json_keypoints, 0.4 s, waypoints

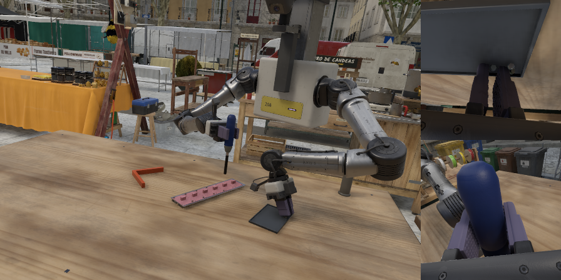R 462 43 237, 26 96 1, 96 -26 1, 31. L 417 276 23, 4 47 -88, -100 9 0, 10. Base. Camera 1240 689 501, -69 -66 -28, -71 70 9
{"right": {"points": [430.6, -72.9, 235.2, 437.3, 49.6, 236.6, 486.9, 36.1, 237.2]}, "left": {"points": [411.6, 219.8, 128.8, 402.0, 277.6, 23.1, 431.8, 274.8, 23.1]}, "base": [0.0, 0.0, 0.000]}

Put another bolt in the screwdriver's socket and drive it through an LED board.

{"right": {"points": [430.6, -73.0, 235.7, 452.5, 45.4, 237.3, 471.9, 40.1, 237.5]}, "left": {"points": [412.2, 219.6, 128.4, 407.6, 276.9, 22.6, 427.5, 275.0, 22.6]}}
